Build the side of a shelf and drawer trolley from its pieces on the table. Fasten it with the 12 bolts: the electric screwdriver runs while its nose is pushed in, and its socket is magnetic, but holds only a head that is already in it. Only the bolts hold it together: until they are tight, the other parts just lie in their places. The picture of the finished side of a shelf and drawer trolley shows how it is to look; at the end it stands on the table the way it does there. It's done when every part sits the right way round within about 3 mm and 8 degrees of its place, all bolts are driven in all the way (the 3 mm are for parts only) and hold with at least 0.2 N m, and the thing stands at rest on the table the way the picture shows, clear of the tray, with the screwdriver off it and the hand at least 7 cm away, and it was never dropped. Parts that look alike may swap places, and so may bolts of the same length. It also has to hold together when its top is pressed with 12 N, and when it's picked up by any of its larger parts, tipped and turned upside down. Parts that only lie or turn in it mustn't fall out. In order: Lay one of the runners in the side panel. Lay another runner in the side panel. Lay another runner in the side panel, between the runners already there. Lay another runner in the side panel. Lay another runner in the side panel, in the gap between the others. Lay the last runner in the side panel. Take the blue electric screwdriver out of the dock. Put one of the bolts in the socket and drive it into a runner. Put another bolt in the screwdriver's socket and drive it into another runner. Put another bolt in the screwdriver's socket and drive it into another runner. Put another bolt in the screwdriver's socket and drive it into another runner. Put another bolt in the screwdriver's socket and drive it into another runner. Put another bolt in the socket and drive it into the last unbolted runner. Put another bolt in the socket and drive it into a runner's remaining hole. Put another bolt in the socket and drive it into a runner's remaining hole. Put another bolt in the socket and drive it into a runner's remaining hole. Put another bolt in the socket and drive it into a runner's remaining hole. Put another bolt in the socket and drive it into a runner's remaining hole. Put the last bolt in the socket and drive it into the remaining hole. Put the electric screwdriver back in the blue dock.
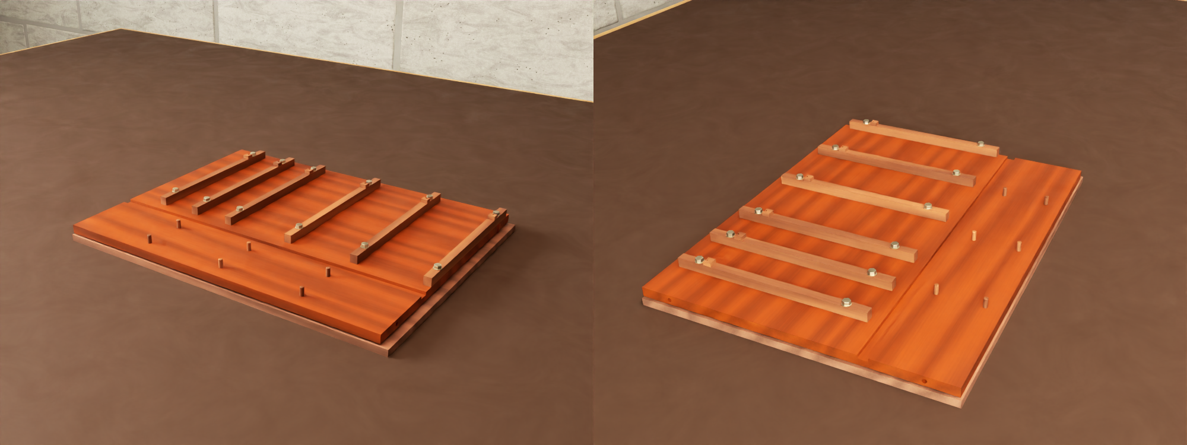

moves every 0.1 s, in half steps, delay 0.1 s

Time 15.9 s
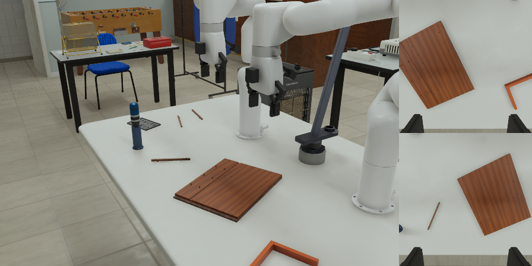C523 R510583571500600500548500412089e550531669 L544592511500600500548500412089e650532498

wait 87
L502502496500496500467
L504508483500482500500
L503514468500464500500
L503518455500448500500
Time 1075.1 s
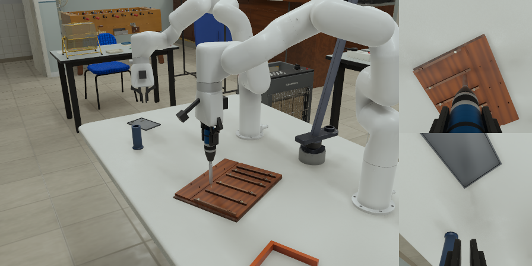C523 R433633674502596471600500508010e523535652 L506618525500600500453499588037e609533509

R478524557509560498500
R478524557507562499500
R480522553506560500500
R478522554504560502500
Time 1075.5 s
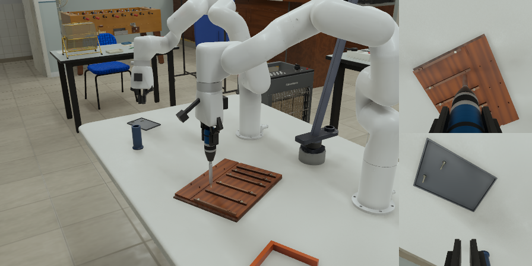C523 R429637684493597476595499469010e520537652 L506618525500600500453499588037e609533509

R478522560503560503500
R478532560500556503500
R478546551500546503500
R483568539500532503500
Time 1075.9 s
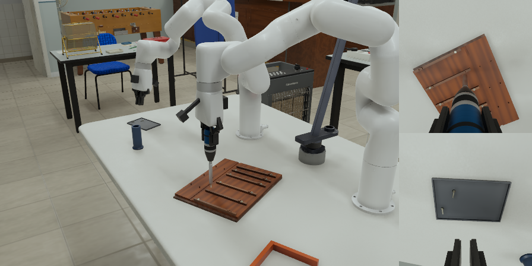C523 R424643697484597482574500433010e515540652 L506618525500600500453499588037e609533509

R487582522500516503500
R495582515
R498562507
R497534505
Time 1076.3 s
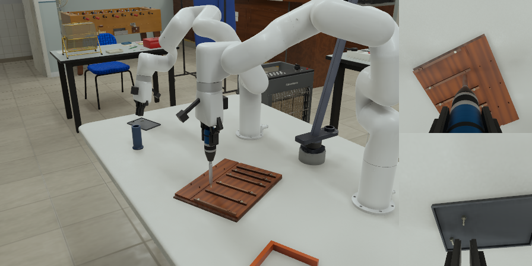C523 R422659702481597484566500425010e505547653 L506618525500600500453499588037e609533509

R500516503
hold
hold
hold
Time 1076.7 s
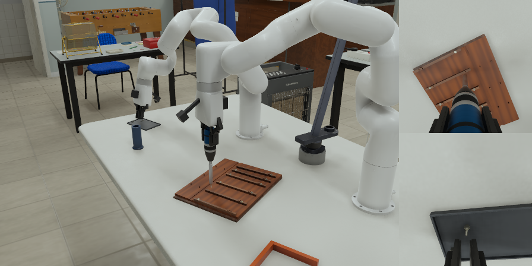C523 R422662702481597484566501425010e503549654 L506618525500600500453499588037e609533509

hold
hold
hold
hold
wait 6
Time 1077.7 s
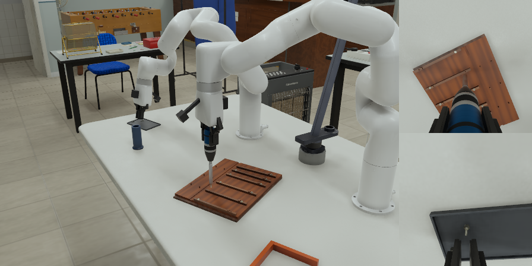C523 R422662702481597484566501425010e503549654 L506618525500600500453500588037e609533509

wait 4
L497500500
L494504500
L497508500498500501500
L500508500
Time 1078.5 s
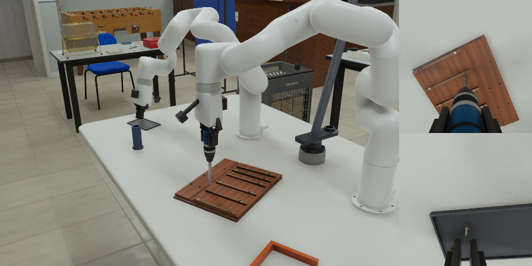C523 R422662702481597484566501425010e503549654 L505619525500600500453500588037e609533509

L500504500
L497502500
hold
hold
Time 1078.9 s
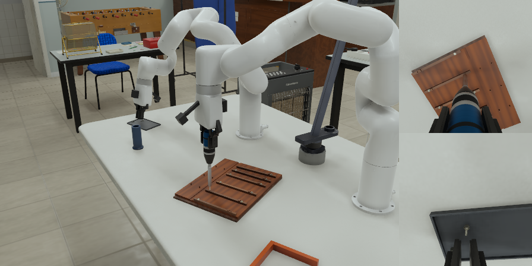C523 R422662702481597484566501425010e503549654 L505621525499600500453500588037e608533509

hold
hold
hold
hold
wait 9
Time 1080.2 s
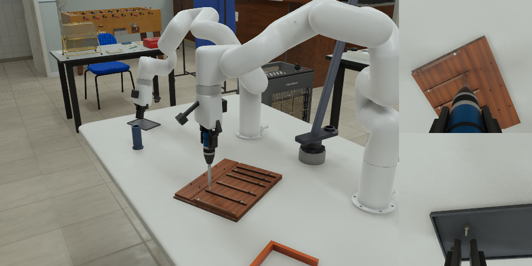C523 R422662702481597484566501425010e503549654 L505621525499600500453500588037e608533509

hold
hold
L503498500
L506498500500500503500
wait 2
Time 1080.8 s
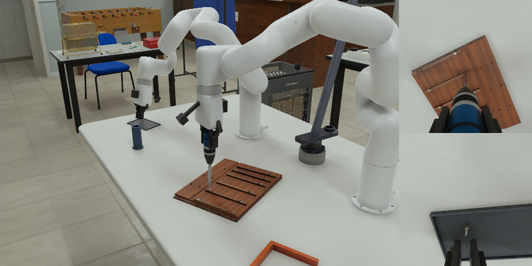C523 R422662702481597484566501425010e503549654 L505621525499600500453500588037e609533509

hold
hold
hold
hold
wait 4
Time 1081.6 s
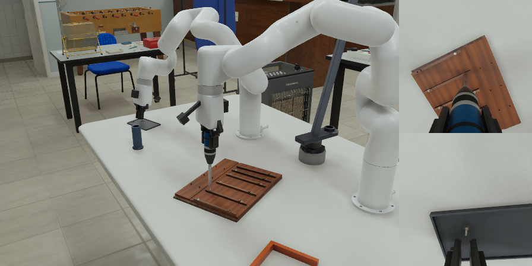C523 R422662702481597484566501425010e503549654 L505621525498600500453499588037e609533510

hold
hold
hold
hold
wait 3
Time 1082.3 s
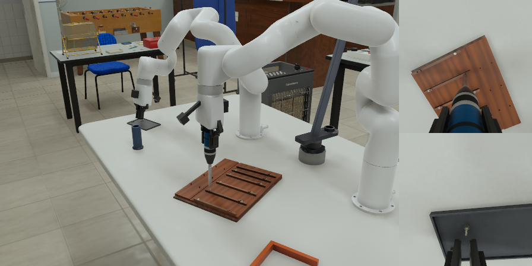C523 R422662702481597484566501425010e503549654 L505621525498600500453499588037e609533510

hold
L500500500
L500502500
hold
L500502500
L500502500
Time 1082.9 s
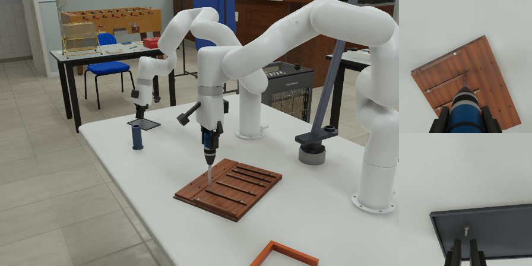C523 R422662702481597484566501425010e503549654 L505621525498600500453499588037e609533510

hold
L500502500
L500502500
L500504500
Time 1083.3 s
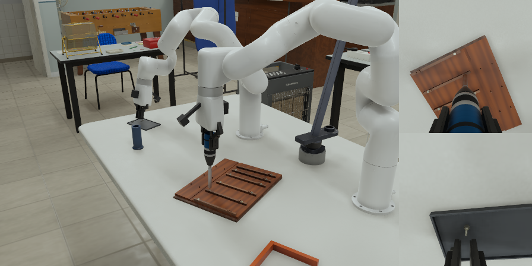C523 R422662702481597484566501425010e503549654 L505622525498600500453499588037e609533510

L500504500
hold
L500502500
L500500500
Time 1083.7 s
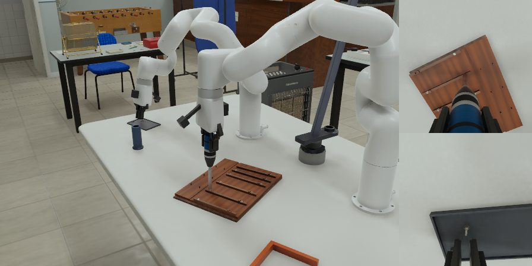C523 R422662702481597484566501425010e503549654 L505623525498600500453499588037e609533509

L500502500
hold
L500502500
L500504500
L500498500
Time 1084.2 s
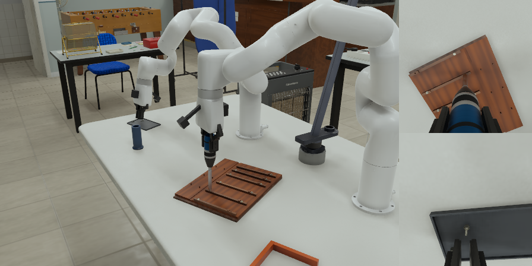C523 R422662702481597484566501425010e503549654 L505624525498600500453499588037e609533509

hold
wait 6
L500500500
L503502500
L504504499
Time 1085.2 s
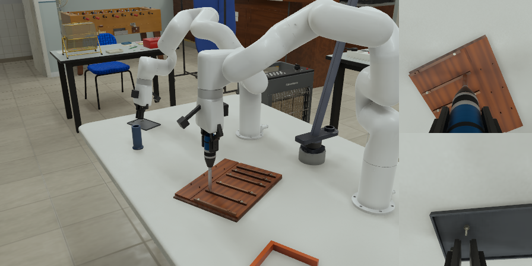C523 R422662702481597484566501425010e503549654 L505624525498600500453499588037e609533509

L504506499
L504510499
L506512500
L506512500
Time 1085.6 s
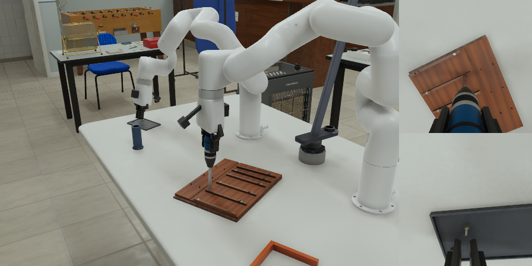C523 R422662702481597484566501425010e503549654 L506624525497600500453499588037e609533509

L504514499
hold
hold
hold
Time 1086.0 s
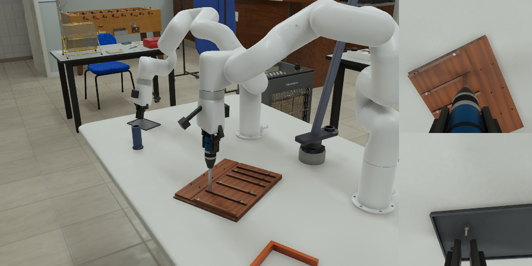C523 R422662702481597484566501425010e503549654 L506625525497600500453499588037e609533509

L506512500
hold
hold
hold
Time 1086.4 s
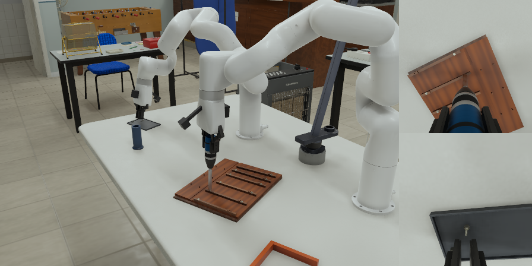C523 R422662702481597484566501425010e503549654 L506625525497600500453499588037e609533510

L504512499
hold
hold
hold
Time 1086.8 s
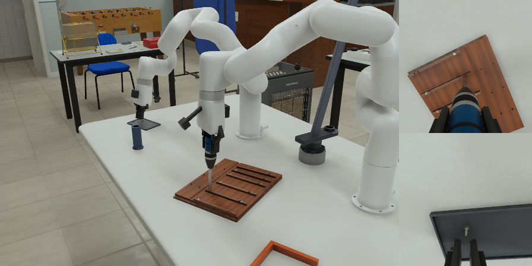C523 R422662702481597484566501425010e503549654 L506625525497600500453499588037e609533509

hold
hold
hold
hold
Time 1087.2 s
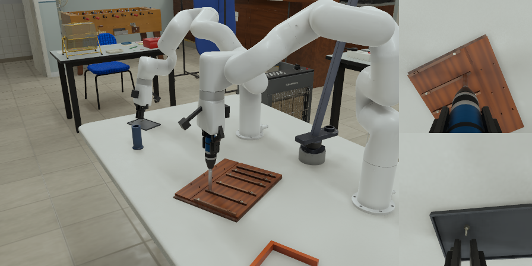C523 R422662702481597484566501425010e503549654 L506625525497600500453499588037e609533509

hold
hold
L504512499
L504512499
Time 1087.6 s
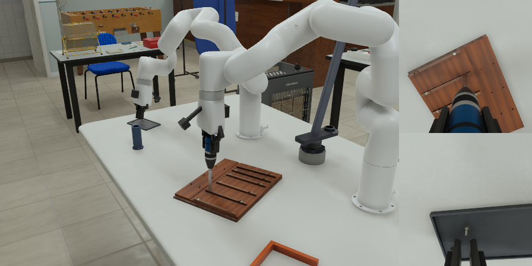C523 R422662702481597484566501425010e503549654 L506625525497600500453499588037e609533509

L503512500
L504514499
hold
L504512499
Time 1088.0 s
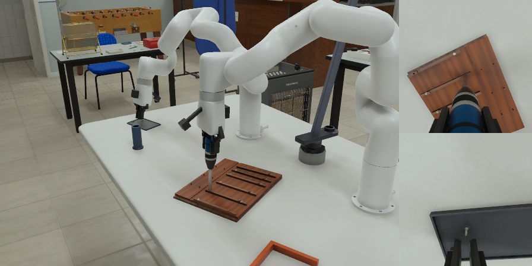C523 R422662702481597484566501425010e503549654 L506625525497600500453499588037e609533509

L504514499
hold
hold
L503512500
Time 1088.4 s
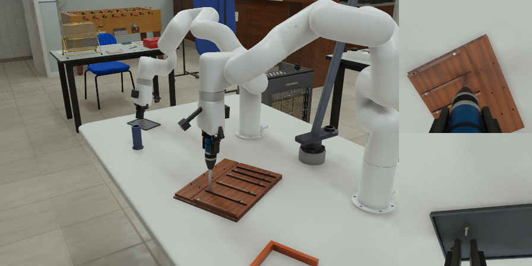C523 R422662702481597484566501425010e503549654 L506626525497600500453499588037e609533509

hold
L504514499
hold
hold
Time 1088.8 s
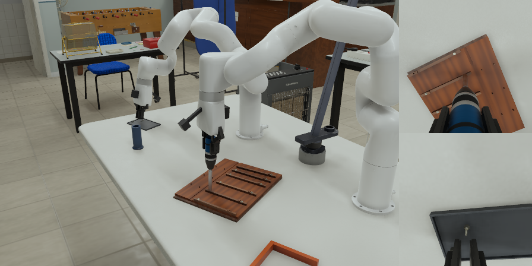C523 R422662702481597484566501425010e503549654 L506626525497600500453499588037e609533509

hold
hold
hold
L503514500
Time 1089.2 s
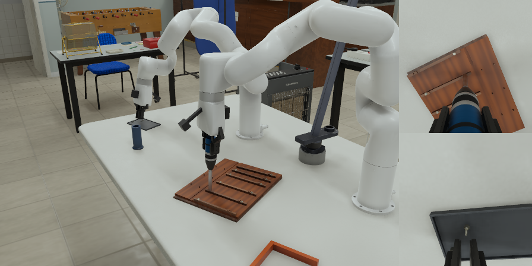C523 R422662702481597484566501425010e503549654 L506626525497600500453499588037e609533509

hold
hold
hold
hold
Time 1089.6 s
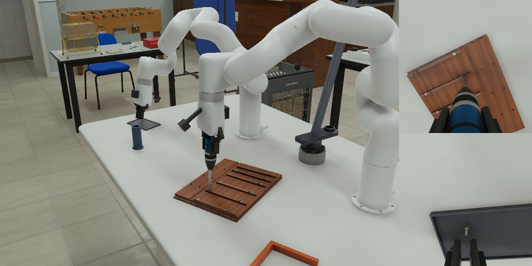C523 R422662702481597484566501425010e503549654 L506626525497600500453499588037e609533509

hold
hold
hold
L504512499
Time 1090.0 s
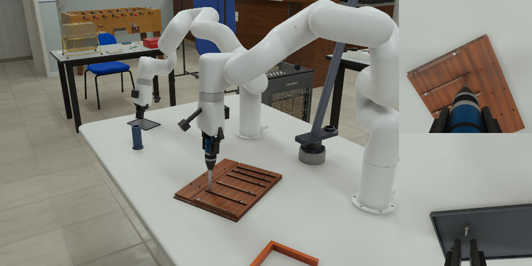C523 R422662702481597484566501425010e503549654 L506626525497600500453499588037e609533509

hold
hold
L504514499
hold
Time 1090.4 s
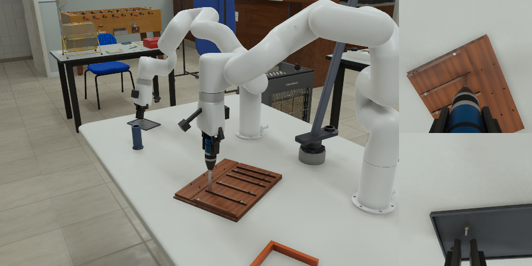C523 R422662702481597484566501425010e503549654 L506626525497600500452499588037e609533509

hold
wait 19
R500502500500502500500
R503506500499506498500
R503510500499508498500
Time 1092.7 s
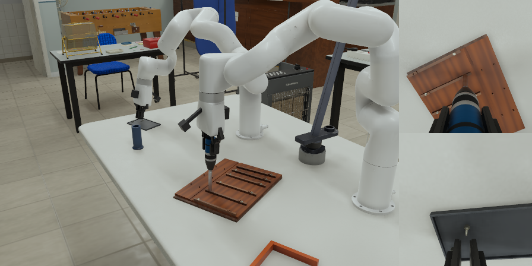C523 R422662702481597484565501424010e503549654 L506626525497600500453499588037e609533509

R503510500
R500508500
R500508500
R500508500
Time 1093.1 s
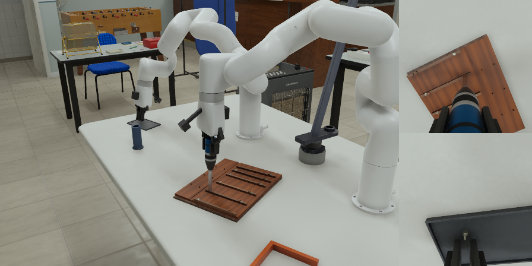C523 R423664702481597484563500422010e502550654 L506626525497600500453499588037e609533509

R500506500
R500506500
hold
R500504500
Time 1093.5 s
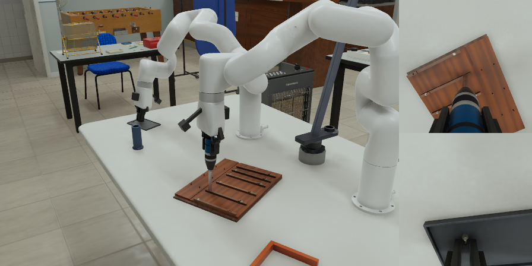C523 R423666702481597484563500422010e501550654 L506626525497600500453499588037e609533509

hold
R500504500
R500500500 L500498500500500500500
hold
hold
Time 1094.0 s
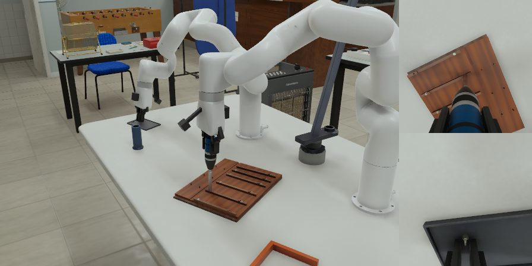C523 R422666702481597484563500422010e501550654 L506625525497600500453499588037e609533509

hold
hold
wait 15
R500500500500500500495
R500500500500500500495
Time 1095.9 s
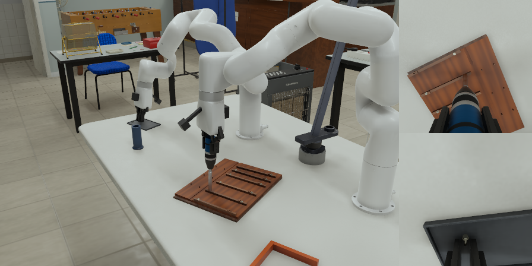C523 R422666702481597484563500422010e501550654 L506625525497600500453499588037e609533509

R500500500500500500490
hold
hold
hold
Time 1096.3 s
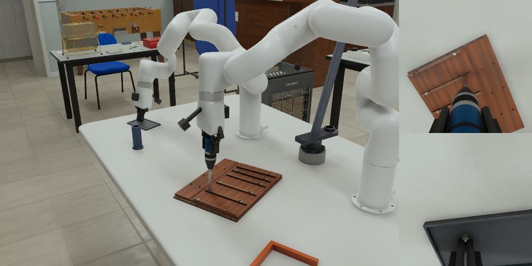C523 R422666702481597484563500422002e501550654 L506625525497600500453499588037e609533509

hold
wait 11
R500496500
R502478499
R502458496500494500500
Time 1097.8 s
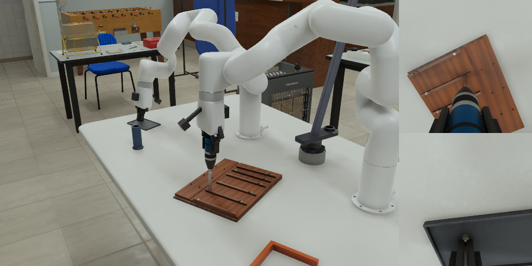C523 R423665702481597484563500422002e501550654 L506625525497600500453499588037e609533509

R505450488503478500500
R511450477503462500500
R519448467503448500500
R523446466503440500500
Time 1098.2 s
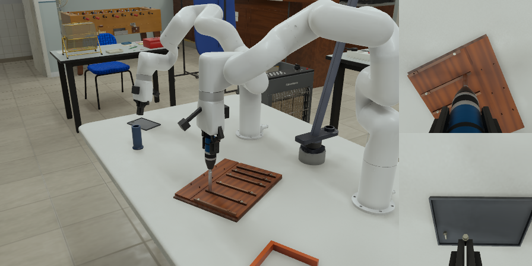C523 R425653698484597482580502440002e509544653 L506625525497600500453499588037e609533509

R525454456503438500500
R527464449502436499500
R530470447500436500500
R533470444498436501500
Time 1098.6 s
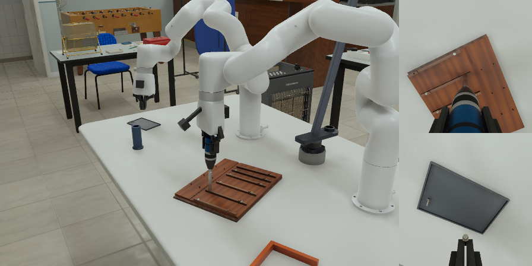C523 R430646689492597479597503477002e516539653 L506625525497600500453499588037e609533509

R532472440497438503500
R529474442495440504500
R529474445495440504500
R527474446494438505500
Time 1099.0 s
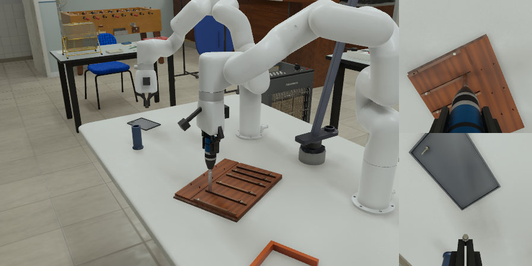C523 R436640677499597475597507522002e524535653 L506625525497600500453499588037e609533509

R529472442491436505500
R529470442491438505500
R528472444491440505500
R529474445490440506500
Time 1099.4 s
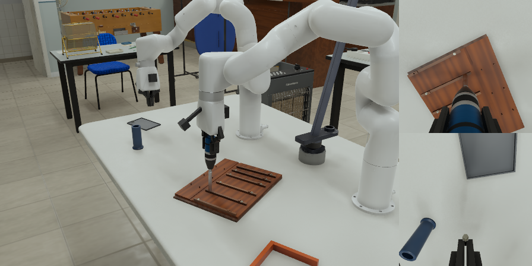C523 R442633665507595471577513563002e531533654 L506625525497600500453499588037e609533509

R530474447487440506500
R529474442485440508500
R531480441485440508500
R533486441484440509500
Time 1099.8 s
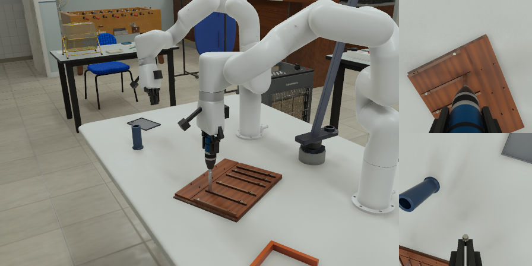C523 R449628653516593468541524588002e536531654 L506625525497600500453499588037e609533509

R535490443482442510500
R535494440482442510500
R536500439481442512500
R534502438480442510500
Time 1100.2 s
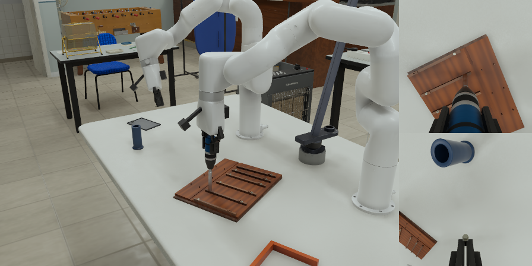C523 R456626640524591465498537593002e540530654 L506625525497600500453499588037e609533509

R532502440478444511500
R534506436477444513500
R532508440477444513500
R532512440475444514500
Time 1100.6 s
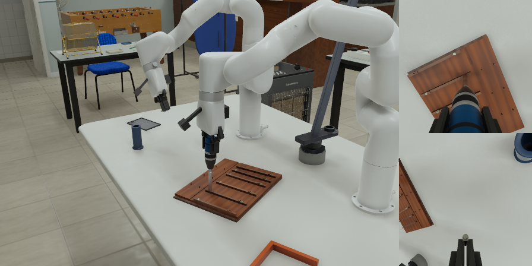C523 R463627627531587462457549576002e542530653 L506625525497600500453499588037e609533509

R529518442475446514500
R529522445472448514500
R530526447472448514500
R529526448471448515500
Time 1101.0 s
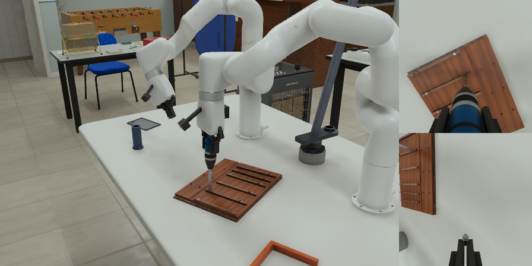C523 R469631615538583459427554542002e541530651 L506625525497600500453499588037e609533509

R530524447469448516500
R532522448468450518500
R530522447468450518500
R530522447468450518500
